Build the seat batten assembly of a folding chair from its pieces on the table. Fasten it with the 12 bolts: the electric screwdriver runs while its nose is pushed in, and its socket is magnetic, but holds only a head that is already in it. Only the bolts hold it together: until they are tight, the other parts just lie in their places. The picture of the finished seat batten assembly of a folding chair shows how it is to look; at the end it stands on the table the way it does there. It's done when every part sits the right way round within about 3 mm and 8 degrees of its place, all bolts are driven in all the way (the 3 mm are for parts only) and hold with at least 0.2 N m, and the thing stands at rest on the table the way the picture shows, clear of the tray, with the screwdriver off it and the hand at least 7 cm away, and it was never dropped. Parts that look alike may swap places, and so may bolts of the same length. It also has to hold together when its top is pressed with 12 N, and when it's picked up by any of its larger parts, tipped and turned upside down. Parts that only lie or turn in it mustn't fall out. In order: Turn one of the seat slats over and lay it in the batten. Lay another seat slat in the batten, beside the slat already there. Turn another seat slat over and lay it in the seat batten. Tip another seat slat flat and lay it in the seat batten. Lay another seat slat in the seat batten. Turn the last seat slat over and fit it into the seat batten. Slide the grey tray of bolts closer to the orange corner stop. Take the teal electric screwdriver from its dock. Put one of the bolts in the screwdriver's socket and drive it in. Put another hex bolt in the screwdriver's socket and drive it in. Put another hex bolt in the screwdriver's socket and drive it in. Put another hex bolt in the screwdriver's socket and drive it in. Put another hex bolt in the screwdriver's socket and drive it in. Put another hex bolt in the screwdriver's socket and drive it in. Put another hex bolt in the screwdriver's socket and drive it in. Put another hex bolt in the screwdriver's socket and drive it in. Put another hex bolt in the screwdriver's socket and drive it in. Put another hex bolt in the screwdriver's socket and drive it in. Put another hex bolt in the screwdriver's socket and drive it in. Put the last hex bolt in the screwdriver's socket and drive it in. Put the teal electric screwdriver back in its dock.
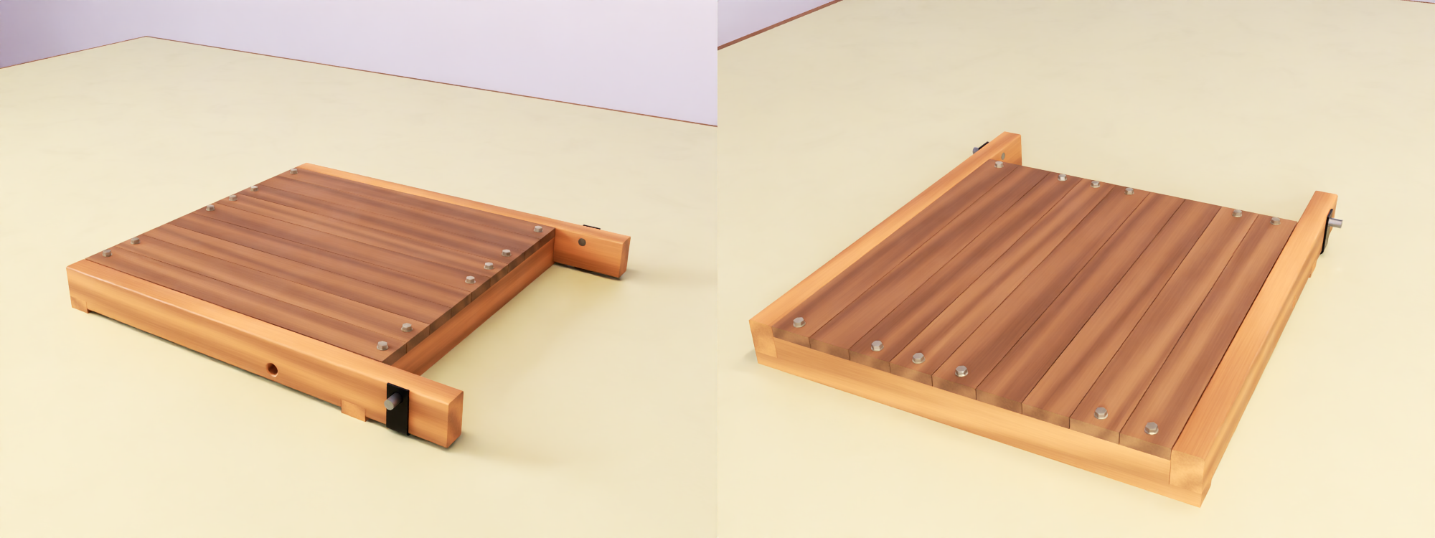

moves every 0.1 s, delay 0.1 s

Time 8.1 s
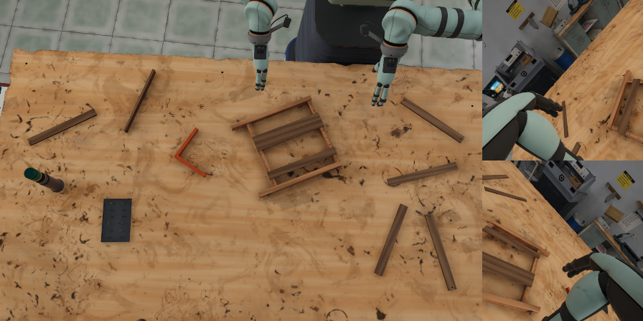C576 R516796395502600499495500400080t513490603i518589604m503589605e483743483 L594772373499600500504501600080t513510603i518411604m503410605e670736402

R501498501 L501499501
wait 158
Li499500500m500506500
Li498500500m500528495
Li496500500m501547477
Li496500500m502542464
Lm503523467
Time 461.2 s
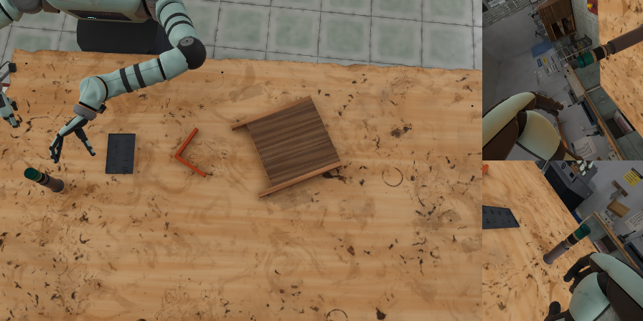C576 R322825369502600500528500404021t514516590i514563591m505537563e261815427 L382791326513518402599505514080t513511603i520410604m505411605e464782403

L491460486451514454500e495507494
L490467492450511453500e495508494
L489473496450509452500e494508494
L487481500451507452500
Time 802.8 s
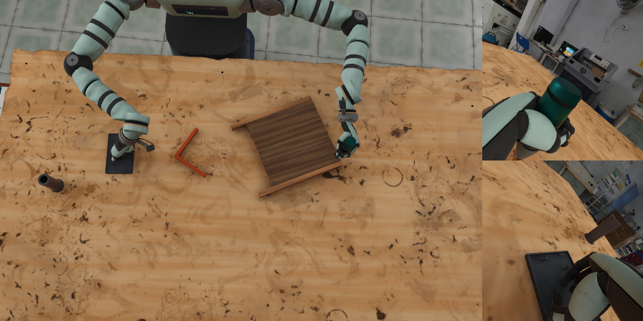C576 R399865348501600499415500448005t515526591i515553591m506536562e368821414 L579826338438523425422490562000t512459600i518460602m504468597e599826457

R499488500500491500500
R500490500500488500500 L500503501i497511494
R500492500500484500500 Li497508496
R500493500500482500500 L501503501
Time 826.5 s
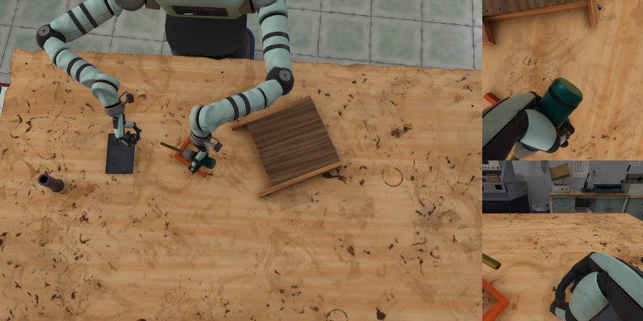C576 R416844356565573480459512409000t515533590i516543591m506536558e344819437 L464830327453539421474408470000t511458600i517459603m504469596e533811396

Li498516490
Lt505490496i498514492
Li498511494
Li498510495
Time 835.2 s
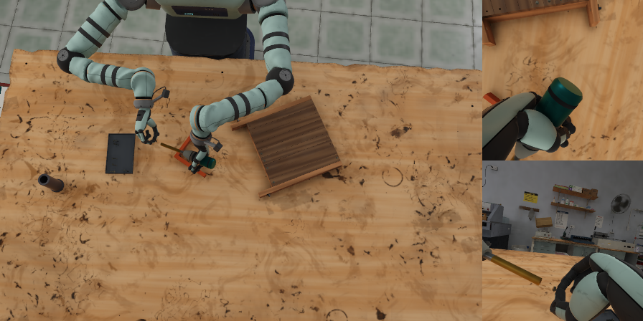C576 R430840352542567439447464423000t515533590i516543591m506536558e357832424 L464830327453539421474408470000t513458600i520460602m504469597e533811396

Lt504491497i497508497
Li498510495m500502498
R501498501503499499500 Li498511494
R500498501507498497500 Li498514493
R500498501512497494500 Lt506490496i499514493m500501500
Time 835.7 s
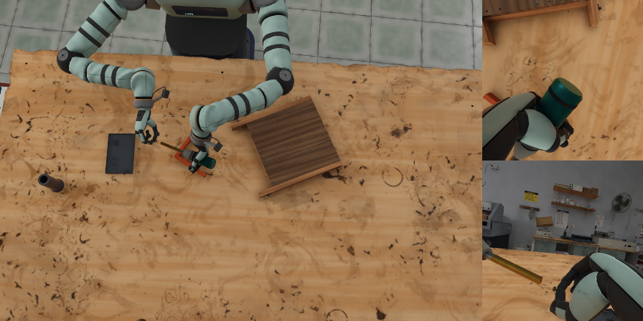C576 R430840352544569442447467421000t515533590i516543591m506536558e356831424 L464830327453539421474408470000t511458600i517460602m504469596e533811396

R501498500515496493500 Li498511495
R500497500515496493500e498486500 Li498508497
R500497501514496493500 Li498507497m500502499
R500497501510497495500 Lt504491496
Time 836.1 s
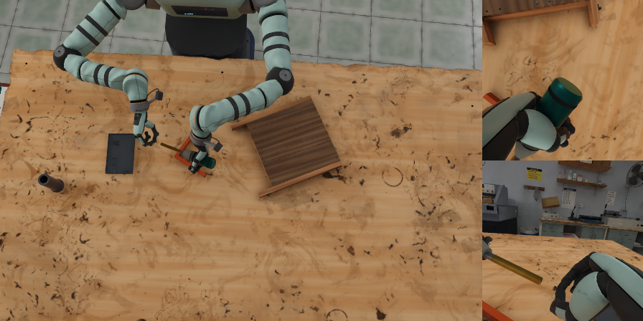C576 R430840352554574460450491414000t515533590i516542591m506536558e355825424 L464830327453539421474408470000t512458600i519459603m504469597e533811396

R500498501506498497500 Li498510495
R501498501503499499500 Li497512494
Li497511495
Li497508497
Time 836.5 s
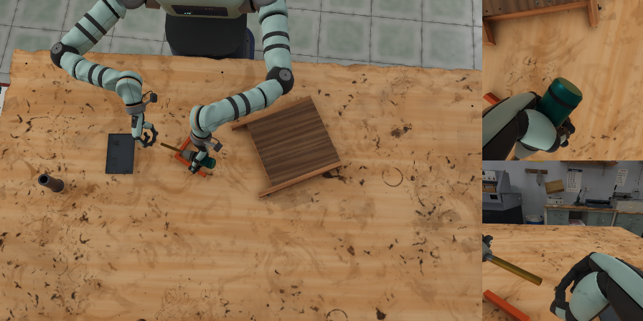C576 R431840353558575468452500412000t515533590i516542591m506536558e355824424 L464830327453539421474408470000t513458600i520460602m504469597e533811396

R500498502500500500500 Lt503491497i497505498
Li497507497
R501498501 Li497511494
hold
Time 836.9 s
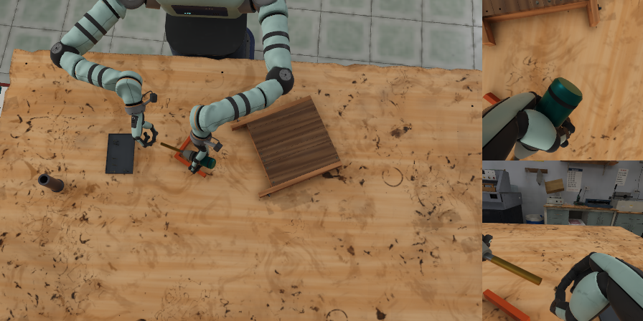C576 R431840353558575468452500412000t515533590i516542591m506536558e355824424 L464830327453539421474408470000t512458600i520459603m504469597e533811396

Li497509496
Li497506497
hold
Li497509495
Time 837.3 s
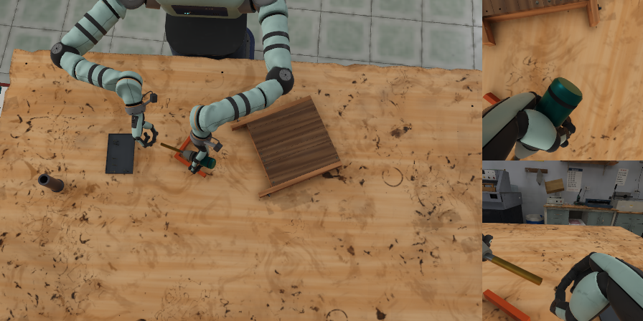C576 R431840353558575468452500412000t515533590i516542591m506536558e355824424 L464830327453539421474408470000t512458600i519459603m504469597e533811396

Li497512494
hold
Li497509496
Li497508497
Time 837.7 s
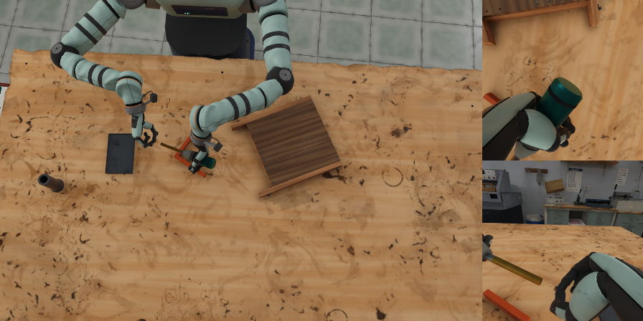C576 R431840353558575468452500412000t515533590i516542591m506536558e355824424 L464830327453539421474408470000t512458600i520460602m504469597e533811396

Li497510495
Lt505491496i498514493
Li497510495
Li497505498
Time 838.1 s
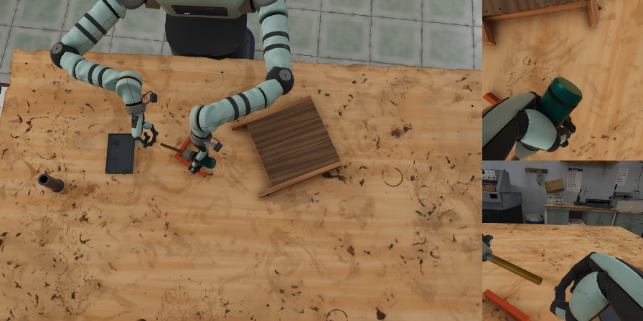C576 R431840353558575468452500412000t515533590i516542591m506536558e355824424 L464830327453539421474408470000t513458600i520460602m504469597e533811396

Li497509495
Li497511495
Lt503492497i497508496
Li497503499m499502498
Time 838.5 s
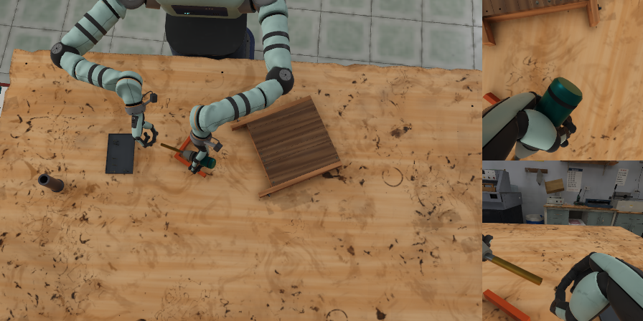C576 R431840353558575468452500412000t515533590i516542591m506536558e355824424 L464830327453539421474408470000t513458600i521460602m504469597e533811396

Li497505498
Li497508497m500503498
Li496509496m500504497
hold
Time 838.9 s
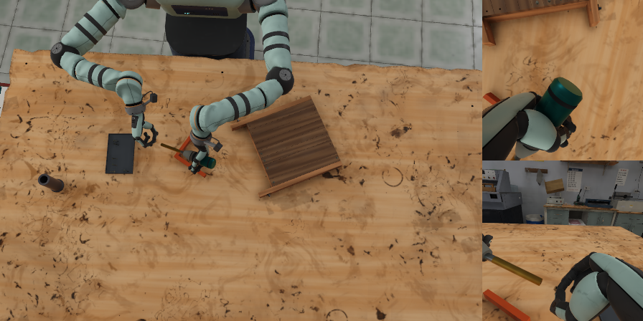C576 R431840353558575468452500412000t515533590i516542591m506536558e355824424 L464830327453539421474408470000t513458600i521459603m504469596e533811396

Lm500502499
Li497514493
Lt505491496i497515492
Li497514492
Li497511494
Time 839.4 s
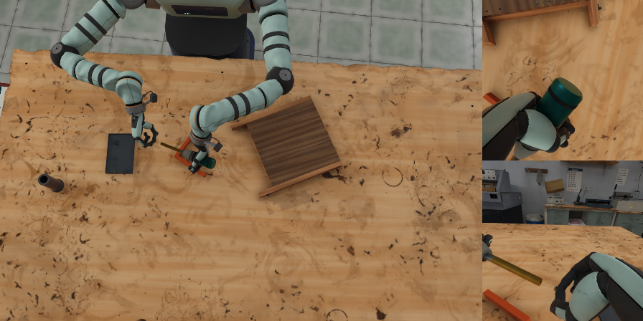C576 R431840353558575468452500412000t515533590i516542591m506536558e355824424 L464830327453539421474408470000t512458600i519460602m504469596e533811396

Li497508496
hold
Li498511494
Li499515491
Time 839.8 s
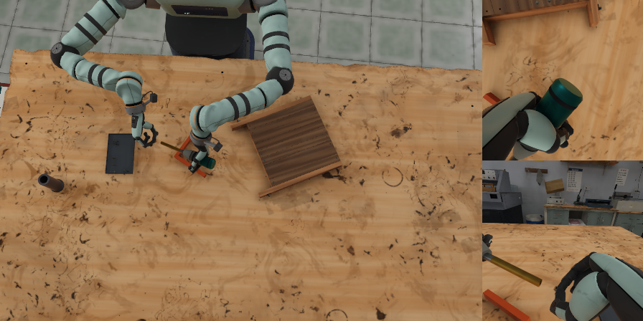C576 R431840353558575468452500412000t515533590i516542591m506536558e355824424 L464830327453539421474408470000t511458600i516460602m504470596e533811396

Lm500501500
Lt505490496i498512494
Li498509495
R501498501 Li498509496
R505497499501500503500 Li498509496
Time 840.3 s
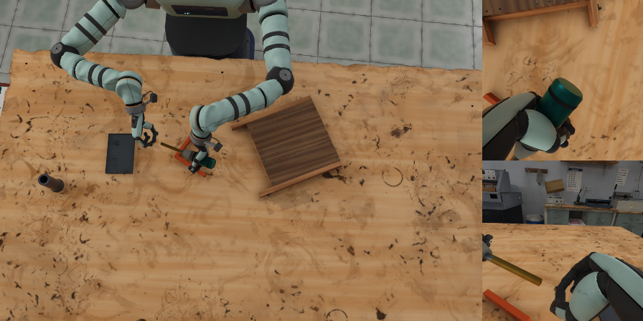C576 R431840353558575468452500412000t515533590i516542591m506536558e355824424 L464830327453539421474408470000t512458600i519461602m504469596e533811396

R509495497503500506500
R510494496503500507500 Li498513493
R508495497502500506500 Lt507490496i499515491
R506495499501500503500 Lt506490496i499514492
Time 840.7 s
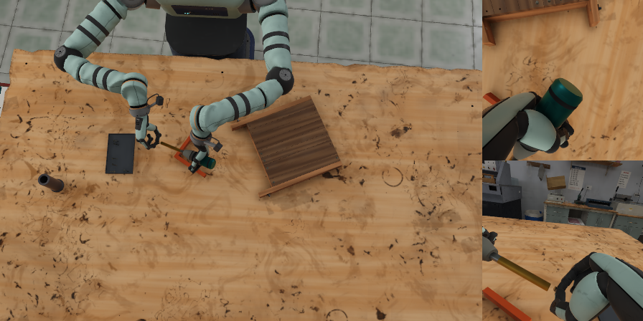C576 R434839351551581472452500412000t515533590i516542591m506536558e360821419 L464830327453539421474408470000t512458600i518461602m504469596e533811396

R503496500 Li498509495
R502498501 Li498508496
R502499501
R502500501
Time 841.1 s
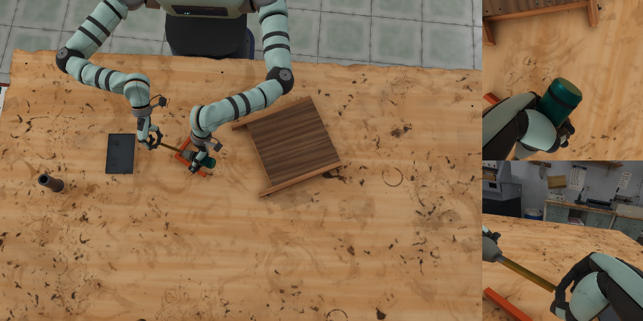C576 R435838350551581472452500412000t515533590i516542591m506536558e361821418 L464830327453539421474408470000t512458600i519461602m504469596e533811396

R502500501
R501500501
R501500501
hold
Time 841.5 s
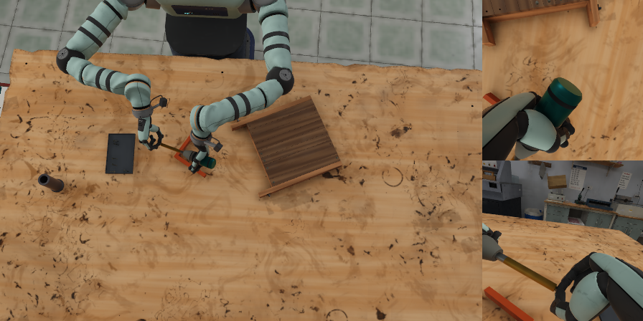C576 R435839350551581472452500412000t515533590i516542591m506536558e361821418 L464830327453539421474408470000t512458600i519460602m504469596e533811396

R501499501
hold
R501498501501500501500
R502497501502500504500
R502496501503500507500
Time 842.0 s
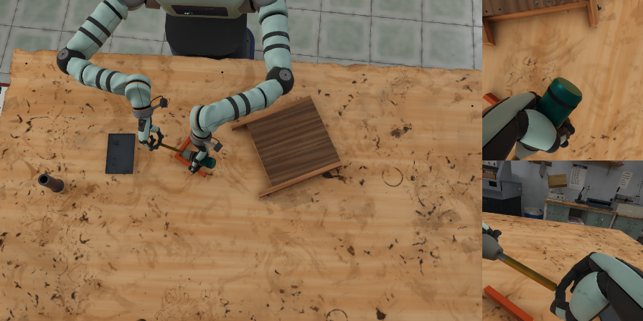C576 R435839350549583473452500412000t514533590i516542591m506536558e362821417 L464830327453539421474408470000t512458600i519460602m504469596e533811396

R502495501504500509500
R502496501505500511500
R502496501505500511500
R502495501505500511500
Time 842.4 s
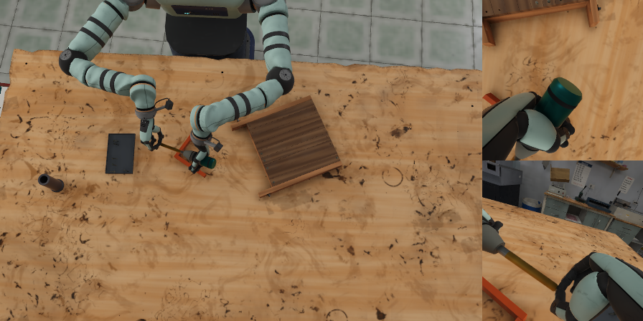C576 R435839350536591479452499412000t514533590i516542591m506536558e367816414 L464830327453539421474408470000t512458600i519460602m504469596e533811396

R501495501505500510500
R502496501504500509500
R502496501503500508500
R501496501503501508500
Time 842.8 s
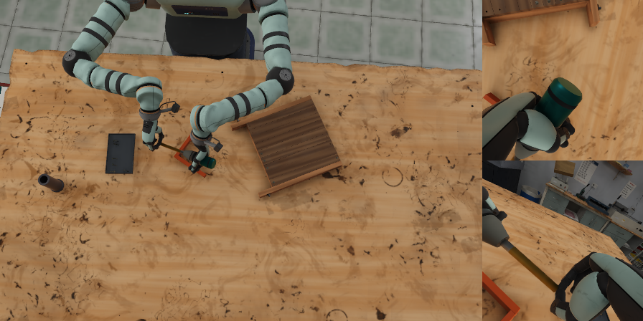C576 R435838350523596485452498412000t514533590i516542591m506536558e372811411 L464830327453539421474408470000t512458600i519460602m504469596e533811396

R501496501503501507500
R501496501503500505500
R501497501501500503500
R501497501
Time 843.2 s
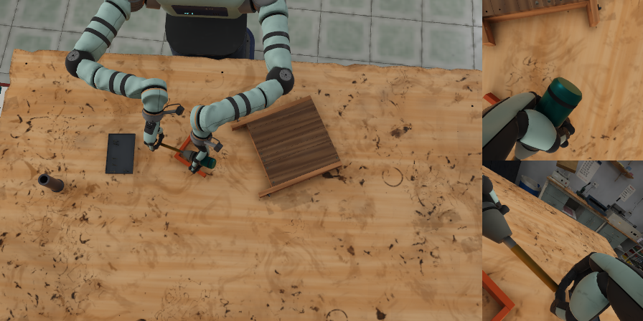C576 R435837350515598489452498412000t514533590i516542591m506536558e375809409 L464830327453539421474408470000t512458600i519460602m504469596e533811396

hold
R500499501500500499500 L500498502500500500500
R500500502498500495500
R498499503495499491500
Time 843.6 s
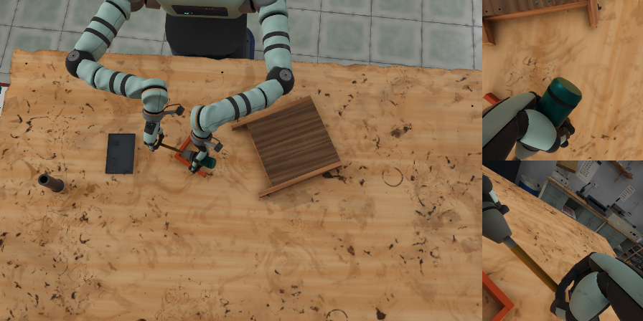C576 R435838350518598488452498413000t514533590i516543591m506536558e374810410 L464830327453539421474408470000t512458600i519460602m504469596e533811396

R493499505494499489500
R490501506495500489500
R490502506496500491500 Lm500502499
R492501505497500494500
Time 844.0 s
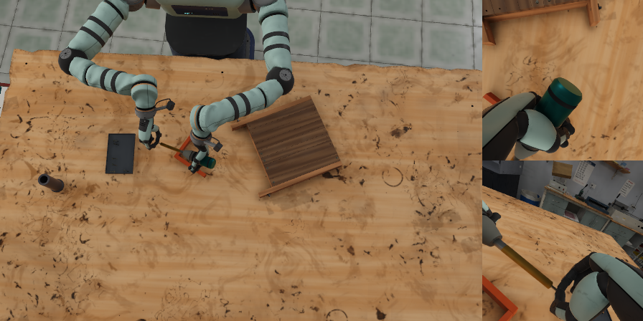C576 R432839352533592480452499412000t515533590i516542591m506536558e365815415 L464830327453539421474408470000t512458600i519460602m504469596e533811396

R496499503498500497500
R500499502
hold
hold
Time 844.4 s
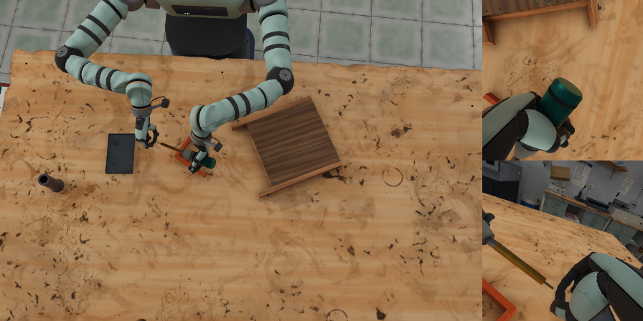C576 R431839352536591479452498412000t515533590i516542591m506536558e363816416 L464830327453539421474408470000t512458600i519460602m504469596e533811396

hold
R500498501
hold
hold
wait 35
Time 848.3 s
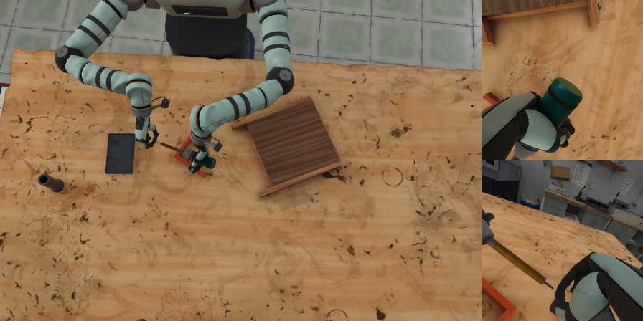C576 R430839352535591479452498412000t515533590i516542591m506536558e363816416 L464830327453539421474408470000t512458600i519460602m504469596e533811396

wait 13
Lm500502498
hold
hold
Lm500501499
hold
Lt504491497
hold
